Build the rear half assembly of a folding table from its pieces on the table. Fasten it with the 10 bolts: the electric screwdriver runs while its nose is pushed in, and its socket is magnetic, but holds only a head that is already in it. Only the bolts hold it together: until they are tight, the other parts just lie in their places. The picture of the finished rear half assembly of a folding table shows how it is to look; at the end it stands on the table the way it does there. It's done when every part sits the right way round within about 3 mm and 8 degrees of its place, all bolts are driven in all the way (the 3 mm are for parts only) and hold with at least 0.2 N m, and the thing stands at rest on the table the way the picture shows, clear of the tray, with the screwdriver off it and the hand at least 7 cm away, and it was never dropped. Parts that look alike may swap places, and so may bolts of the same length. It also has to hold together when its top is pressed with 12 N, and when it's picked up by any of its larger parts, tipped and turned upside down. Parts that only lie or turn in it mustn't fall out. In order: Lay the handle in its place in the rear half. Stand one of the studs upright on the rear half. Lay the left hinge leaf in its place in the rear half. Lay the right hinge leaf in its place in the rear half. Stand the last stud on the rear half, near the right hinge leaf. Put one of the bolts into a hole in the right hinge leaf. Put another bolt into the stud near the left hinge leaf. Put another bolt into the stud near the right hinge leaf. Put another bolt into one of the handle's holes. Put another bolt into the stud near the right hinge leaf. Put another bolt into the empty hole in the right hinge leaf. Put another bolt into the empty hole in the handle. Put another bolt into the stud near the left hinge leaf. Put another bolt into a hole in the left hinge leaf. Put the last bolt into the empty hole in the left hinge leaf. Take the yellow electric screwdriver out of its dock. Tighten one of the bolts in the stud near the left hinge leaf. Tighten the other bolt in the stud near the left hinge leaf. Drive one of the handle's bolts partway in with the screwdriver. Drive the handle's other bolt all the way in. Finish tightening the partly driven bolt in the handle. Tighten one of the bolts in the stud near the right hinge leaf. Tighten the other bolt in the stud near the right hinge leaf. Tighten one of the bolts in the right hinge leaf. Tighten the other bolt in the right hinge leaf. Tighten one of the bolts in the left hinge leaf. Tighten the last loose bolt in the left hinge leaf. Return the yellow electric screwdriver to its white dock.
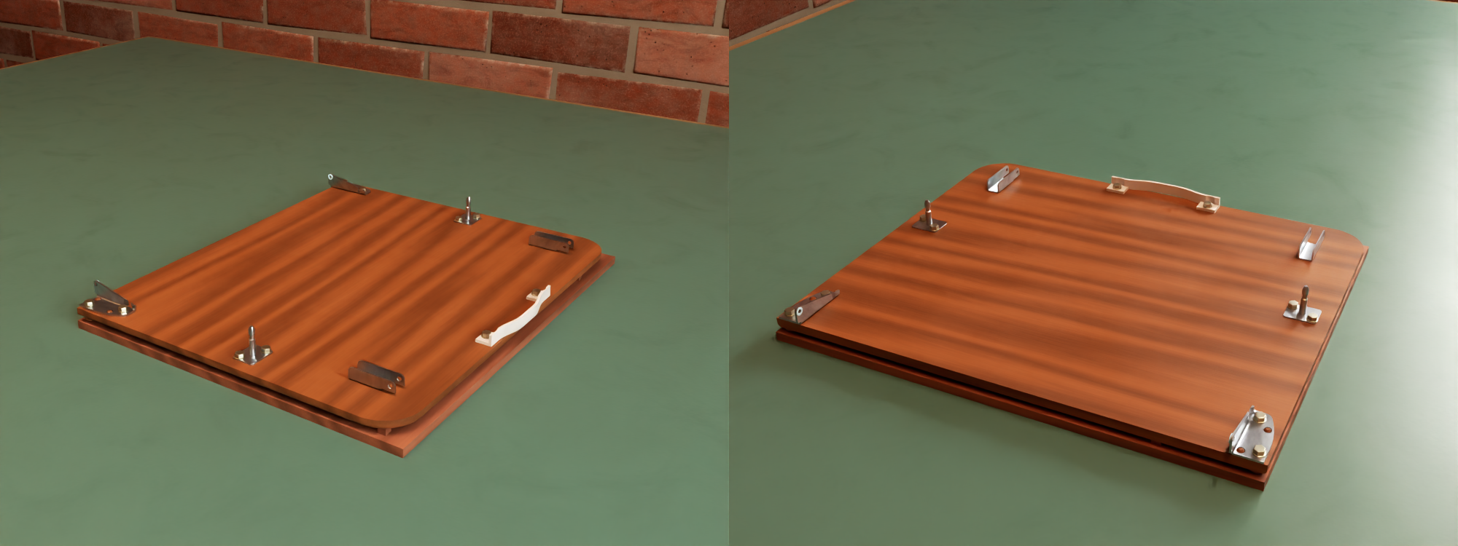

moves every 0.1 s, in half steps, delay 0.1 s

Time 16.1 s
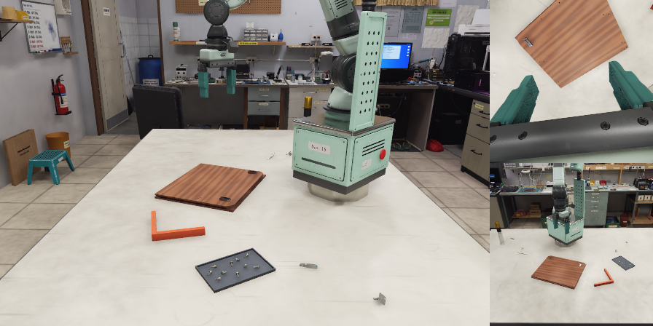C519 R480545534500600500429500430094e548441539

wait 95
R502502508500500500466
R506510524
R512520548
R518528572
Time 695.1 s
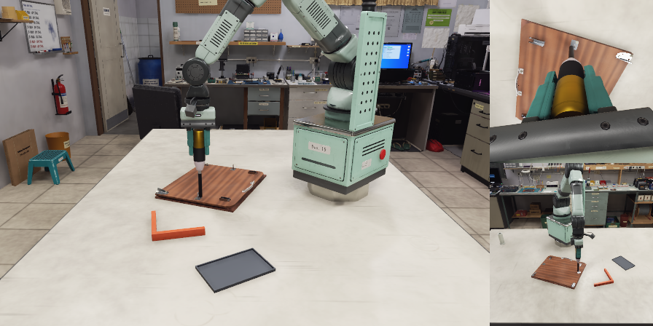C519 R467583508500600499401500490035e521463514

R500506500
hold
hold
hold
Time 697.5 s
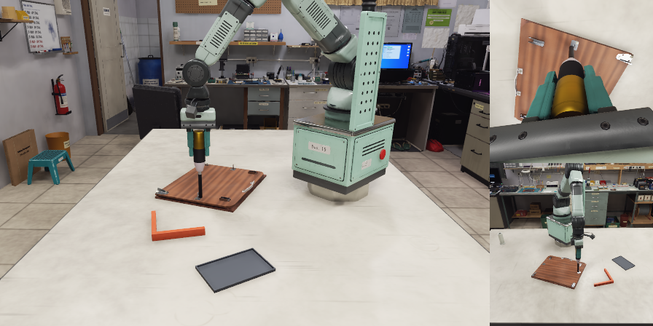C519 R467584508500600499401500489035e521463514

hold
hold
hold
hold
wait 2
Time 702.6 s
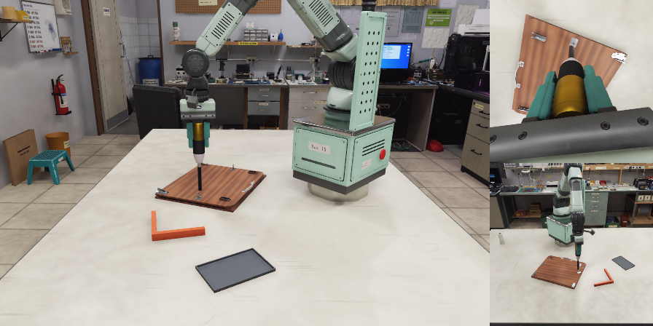C519 R466577509500600499402500482035e524460516

R410494527
R412500527
R425504524
R440506519
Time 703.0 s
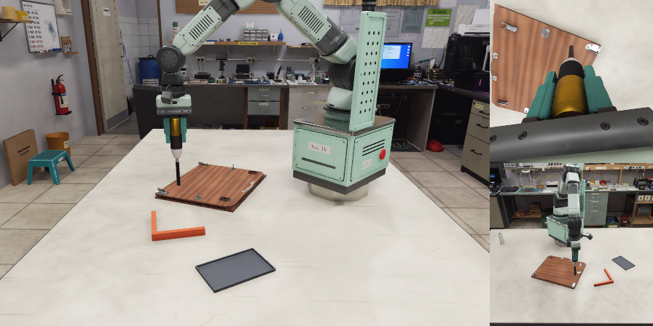C519 R448576514500600499402500483035e515468518

R456506512
R471504509
R487500505
R496498502
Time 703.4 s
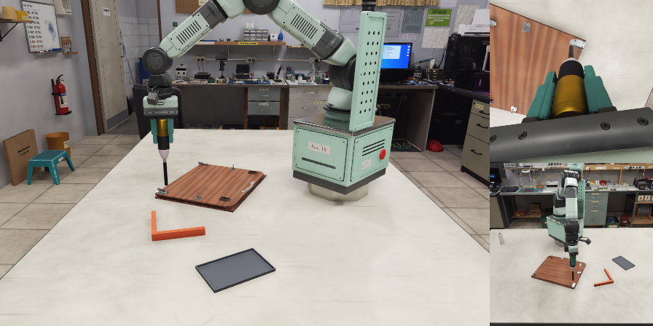C519 R440577517500600499402500483035e509475520

hold
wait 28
R500504496
R502512490
R503516489
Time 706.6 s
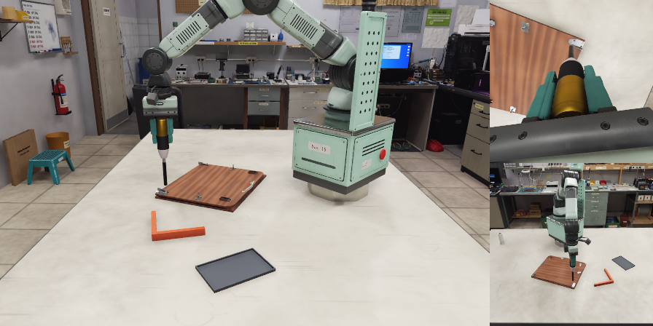C519 R440577517500600499402500483035e509475520

R503514494
R501510497
R499508498
R500504500
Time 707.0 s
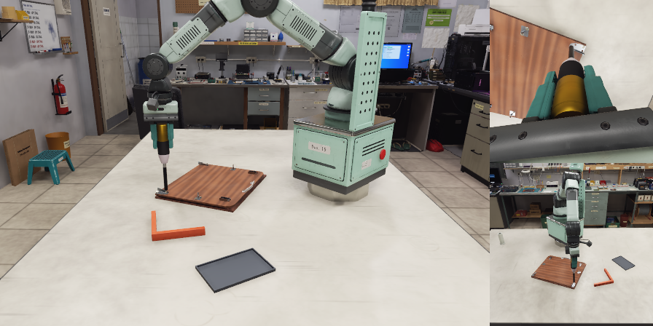C519 R440581515500600499402500483035e508477519

R500502500
R500500500
hold
hold
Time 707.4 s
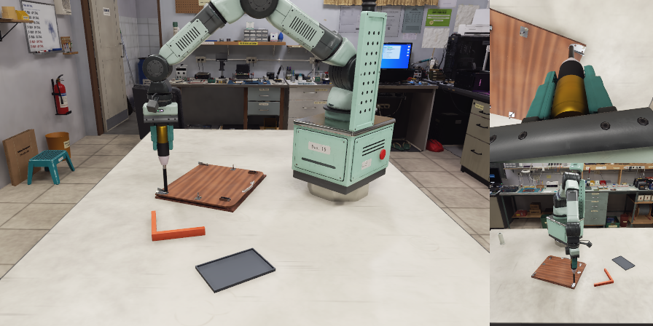C519 R440582515500600499402500483035e508477519

R499500498
hold
R497500499
R498500501
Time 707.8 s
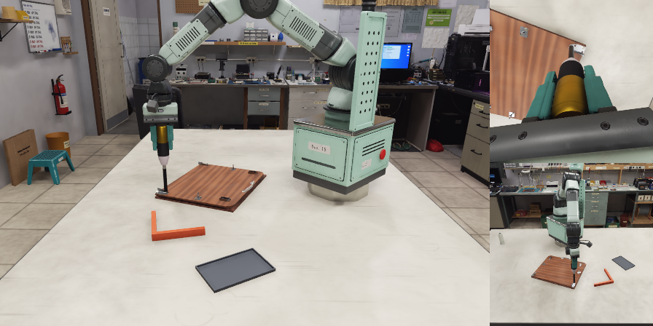C519 R440582515500600500402500483035e508477519

R499500503
hold
R502500504
hold
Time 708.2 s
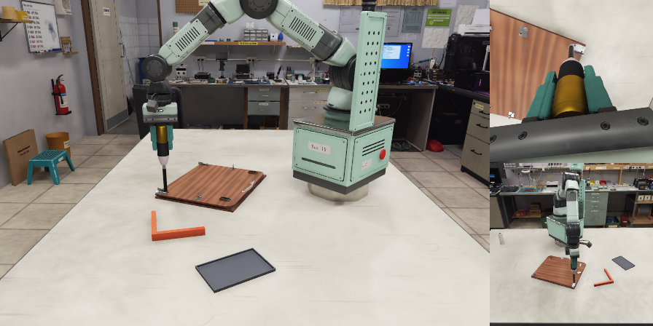C519 R440582516500600499402500483035e507477519

R499500498
hold
hold
hold
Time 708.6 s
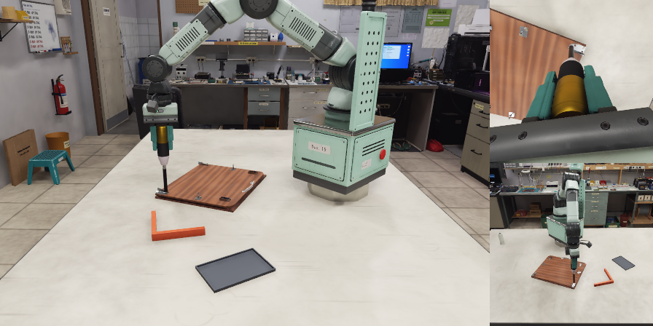C519 R440582515500600499402500483035e507478519

R500498500
hold
hold
hold
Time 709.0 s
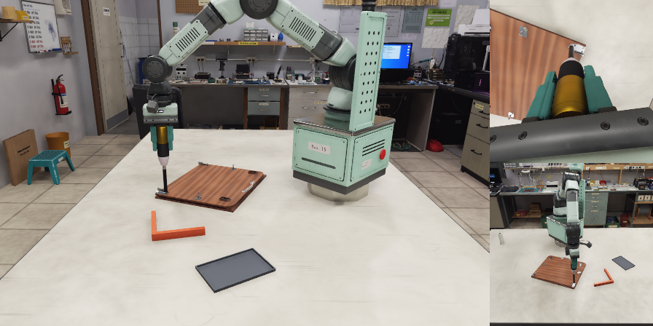C519 R440582515500600499402500483035e507478519

hold
Re497502506
hold
hold
hold
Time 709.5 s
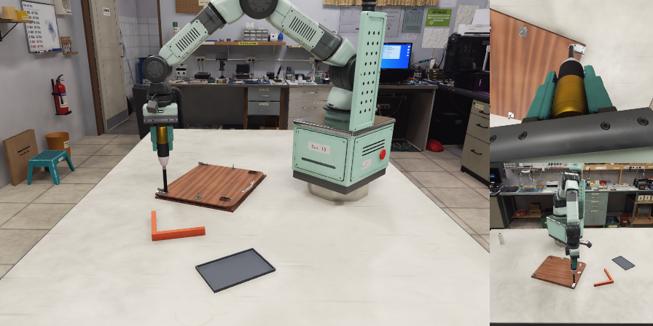C519 R440582515500600500402500483035e507478520

hold
R500500500
R500504500
R500508500
